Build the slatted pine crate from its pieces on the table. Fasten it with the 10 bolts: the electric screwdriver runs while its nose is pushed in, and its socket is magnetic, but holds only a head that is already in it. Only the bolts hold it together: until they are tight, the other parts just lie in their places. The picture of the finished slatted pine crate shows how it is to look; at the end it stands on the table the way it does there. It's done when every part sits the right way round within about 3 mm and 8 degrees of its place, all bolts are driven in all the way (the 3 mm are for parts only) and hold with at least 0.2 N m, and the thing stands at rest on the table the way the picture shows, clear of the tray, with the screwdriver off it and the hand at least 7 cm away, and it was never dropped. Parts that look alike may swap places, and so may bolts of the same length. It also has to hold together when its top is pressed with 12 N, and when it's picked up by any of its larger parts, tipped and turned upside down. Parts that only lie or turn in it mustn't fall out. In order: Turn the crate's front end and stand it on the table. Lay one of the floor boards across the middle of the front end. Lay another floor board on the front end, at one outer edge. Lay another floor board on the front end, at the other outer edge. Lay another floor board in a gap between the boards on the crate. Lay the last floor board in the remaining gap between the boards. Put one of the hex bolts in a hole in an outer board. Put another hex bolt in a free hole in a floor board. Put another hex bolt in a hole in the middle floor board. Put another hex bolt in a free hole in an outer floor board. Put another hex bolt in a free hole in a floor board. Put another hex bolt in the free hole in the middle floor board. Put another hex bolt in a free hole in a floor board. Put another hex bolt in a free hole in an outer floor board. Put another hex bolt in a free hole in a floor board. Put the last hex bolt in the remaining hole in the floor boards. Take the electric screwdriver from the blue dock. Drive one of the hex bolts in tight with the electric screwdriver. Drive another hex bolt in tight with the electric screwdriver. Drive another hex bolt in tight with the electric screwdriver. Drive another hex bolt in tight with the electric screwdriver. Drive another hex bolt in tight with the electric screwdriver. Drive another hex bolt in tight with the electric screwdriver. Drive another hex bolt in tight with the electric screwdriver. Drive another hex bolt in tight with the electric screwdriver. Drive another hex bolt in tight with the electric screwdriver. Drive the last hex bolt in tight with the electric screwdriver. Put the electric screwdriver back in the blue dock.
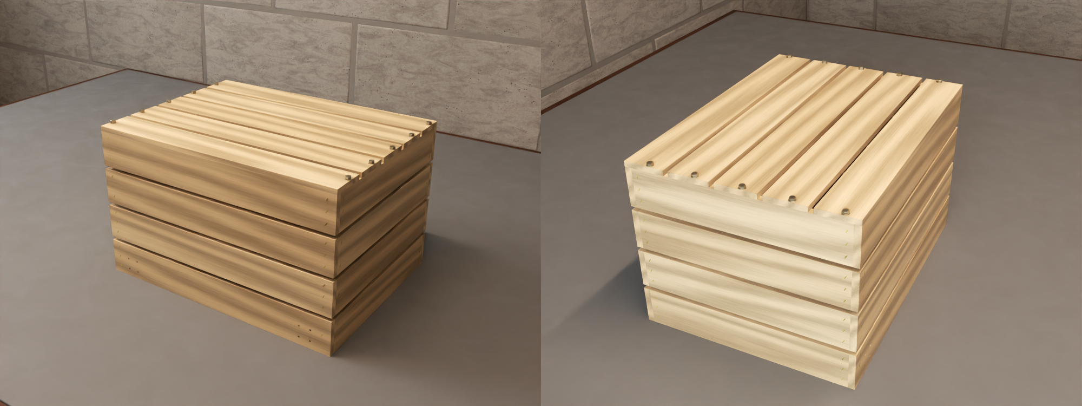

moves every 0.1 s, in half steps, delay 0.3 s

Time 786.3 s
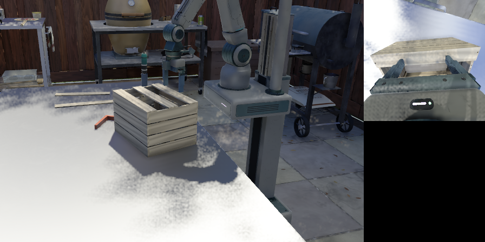C522 R492613626500600499559499419110e540494668

hold
hold
hold
hold
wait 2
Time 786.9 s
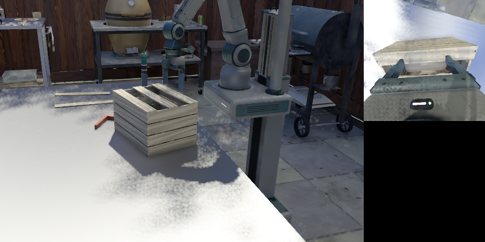C522 R492611626500600499559499419110e541494669

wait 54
R500498500
R498488501
R496476501500500500460
R489468506
R478466514498500501500
R459478532498502501500
R442494549498506504500
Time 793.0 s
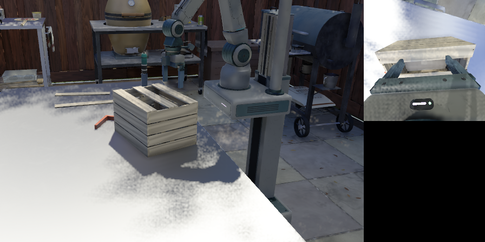C522 R492608626500600499559499419095e543493670

R426504559498506504500
R417506566498506504500
R414508568496506505500
R415508570496506505500
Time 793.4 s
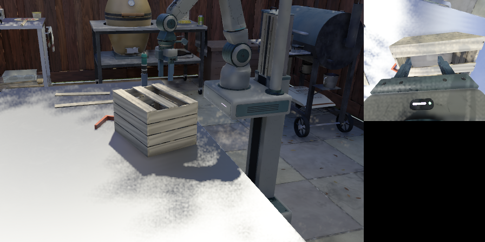C522 R482605634498600497557499418070e543493673

R416510571498506504500
R416514571498506504500
R417518569498506507500
R417520566498506507500
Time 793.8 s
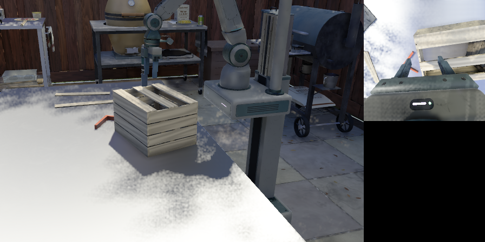C522 R464606649495600495553499415070e535495675

R419524565498506507500
R417530566496506505500
R417530566496506505500
R416530564499506506500
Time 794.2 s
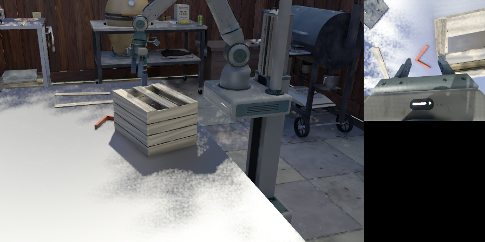C522 R446610664491599494549499413070e523500678

R417534563499506506500
R417538563498506507500
R419540565498506507500
R421540565498506507500
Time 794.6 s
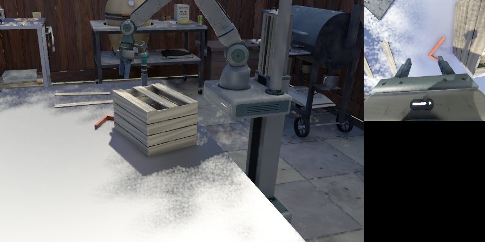C522 R428617679487599493546499411070e510508684

R424542563498506507500
R426544561498506507500
R425546560496506505500
R425548560498506504500
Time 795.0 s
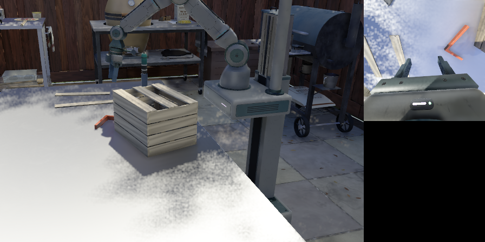C522 R411626693483598492542499409070e497519691

R424548558499506506500
R424548555498506507500
R435546547498506507500
R451546538
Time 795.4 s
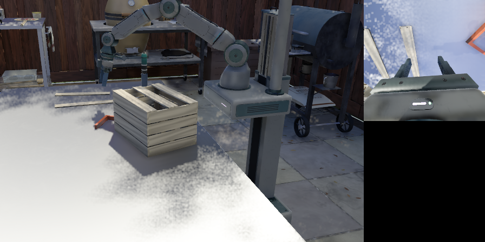C522 R395636707480597491538499407070e486535699

R470538520500502503500
R487530510
R495520504
R498514501
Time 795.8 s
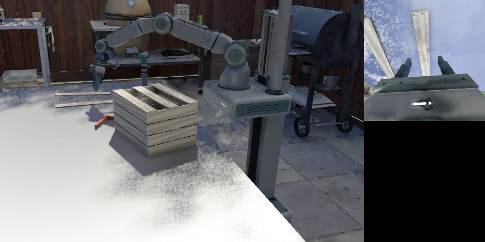C522 R383646717476597490535499406070e477555705

R498510501
R500506500
hold
hold
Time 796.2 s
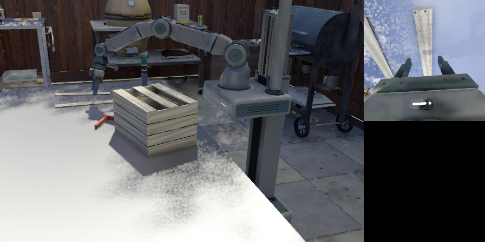C522 R382650717476596490534499406070e476560706

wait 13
R500500500500500500492
R504508499
R507520500501500502500
R510536497
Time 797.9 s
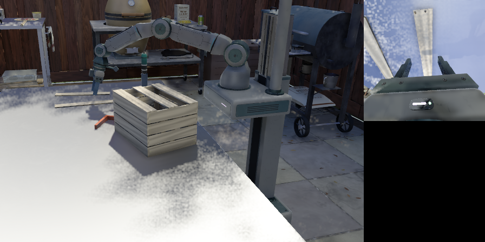C522 R382650717476596490534499406070e476561706

R512550496
R510548497
R504534499
R502522499
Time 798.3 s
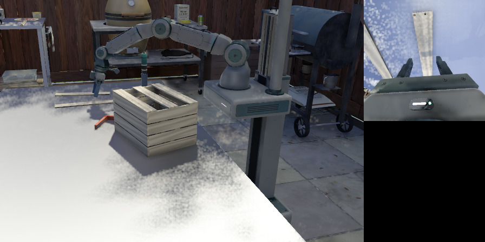C522 R383655717475596491534500406062e476561706

R499514498
R499508498
R500504500
hold
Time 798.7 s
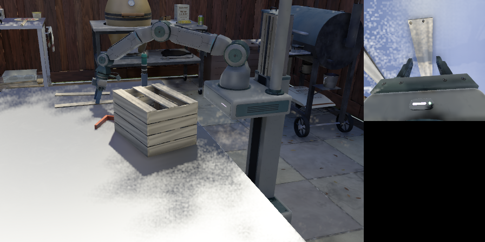C522 R384663717475596491534500406062e475565706

R501500502500500500460
R500500500500500500460
R500500500500500500460
R500500500500500500490
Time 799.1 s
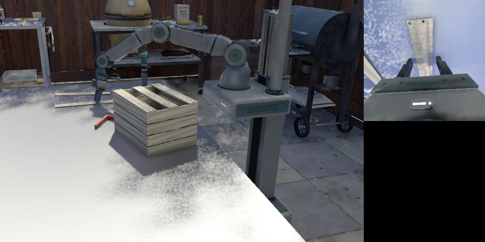C522 R384664717475596491534500406062e475566706

R500500500500500500490
R500500500500500500490
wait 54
R500498500
R502488499
R503474498
R507454490500494500500
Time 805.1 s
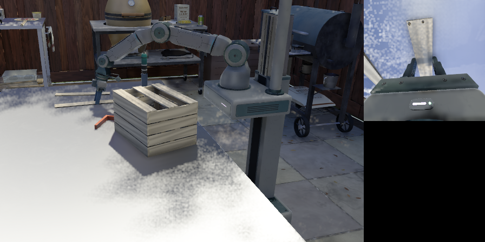C522 R384664717475596491534500406042e475566706

R517438479500484500500
R532426466500472500500
R542422453500462500500
R549422445500458500500
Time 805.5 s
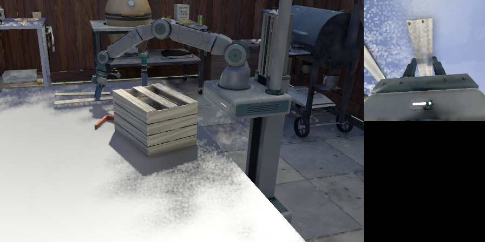C522 R385657715475596490537500407042e476561706

R551422441500456500500
R552422440499456498500
R552422440499456498500
R552426440499456498500
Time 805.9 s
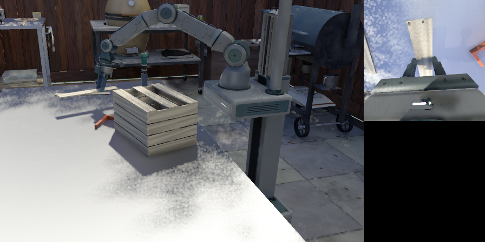C522 R394641705478596484561501421042e482543705

R554430439499456498500
R557436436500454500500
R560440434500454500500
R565444433499452498500
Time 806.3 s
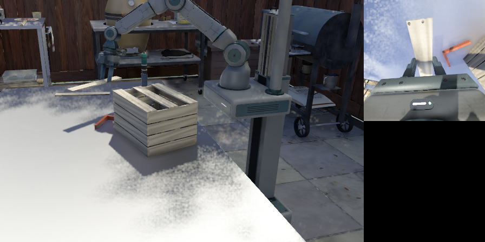C522 R405624691485596478584501445042e491529704

R565450433499452498500
R567458429499452498500
R571468421499452498500
R572480420500452500500
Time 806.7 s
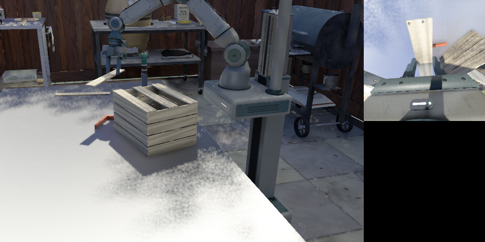C522 R418612677493596474597501477042e500518702

R573492421500454500500
R573502421499456498500
R573508421499456498500
R572510420500456500500
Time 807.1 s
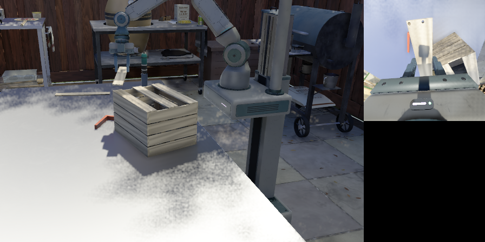C522 R433606660502596473599501513042e507511698

R569512422500458500500
R557520439499466498500
R541528458499476498500
R523530477498486501500
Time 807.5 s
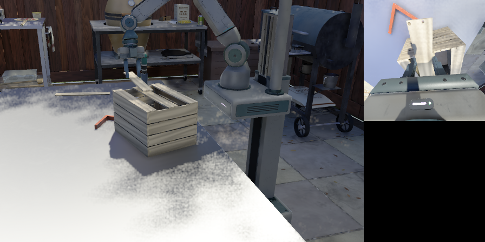C522 R449608642511596475590501544042e510508693

R510528490
R503520498
R502512499
R502508499
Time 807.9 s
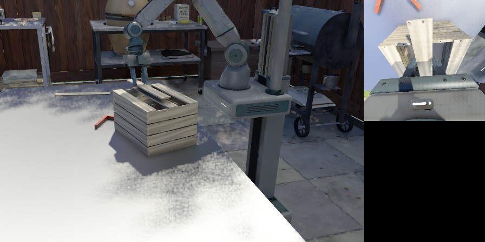C522 R456614634514596477581502558042e509509689

R502508499
hold
hold
hold
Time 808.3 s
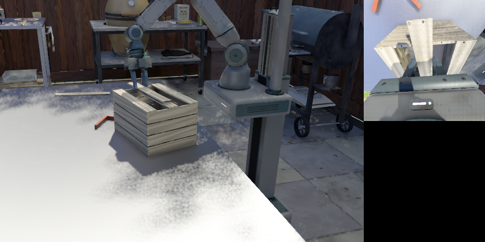C522 R457616634514596477582502558042e507510689

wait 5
R498500501499500498514
hold
R500502500500500500500
hold
R500494500500500500506
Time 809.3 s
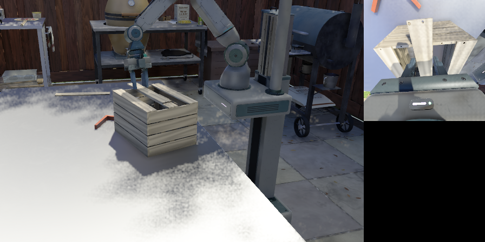C522 R457617634515596477582501558055e507510689

R498486504499500498500
R491480514494500495500
R479480529486500488500
R467486545475500481500
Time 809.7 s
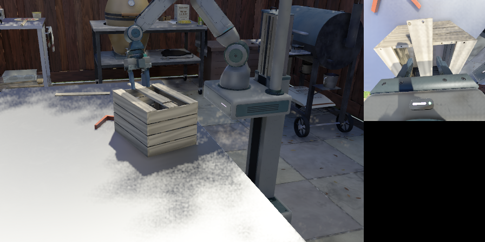C522 R457616634515596477582501558062e507510689

R457492556469500476500
R458498557465500474500
R464502548464500472500
R469506536460500470500
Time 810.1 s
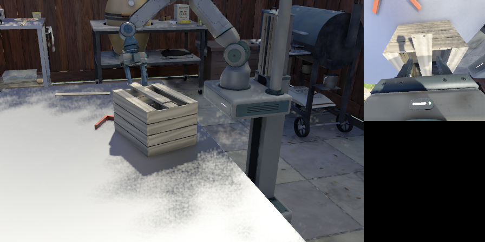C522 R451612641524590464582501558062e504513697

R478510527457500467500
R486514521455500467500
R491514514455500467500
R493514510459500469500
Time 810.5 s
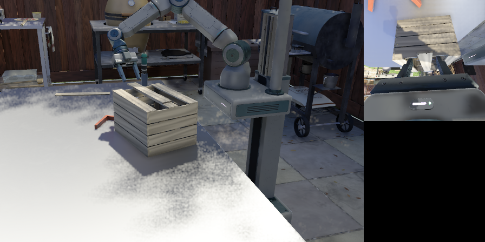C522 R444613651541570441582501557062e494529713

R495514506463500471500
R496512505469500476500
R498510504474500479500
R497506502478500484500
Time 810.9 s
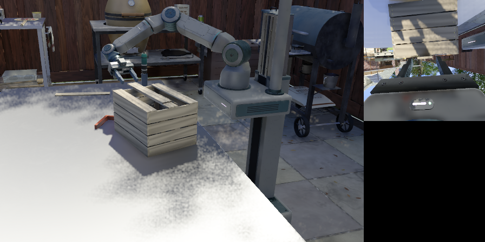C522 R442615654553537423582501557062e485551723

R497506502483500488500
R498504501487500490500
R500502500488500491500
R498502501490500493500
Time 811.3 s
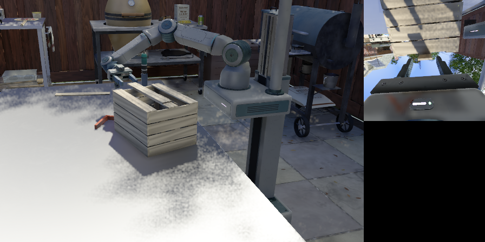C522 R441617656556514419582501557062e482566726

R498502501494500495500
R500502500496500495500
R500500500495500496500
R501502502
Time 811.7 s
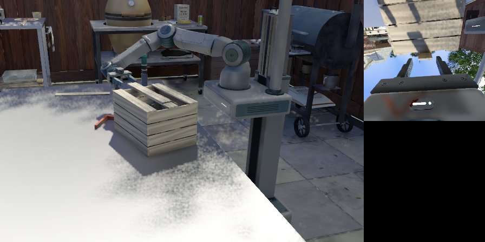C522 R440618656557504418582501557062e481573726

R501502502498500497500
hold
R498500501499500498500
hold
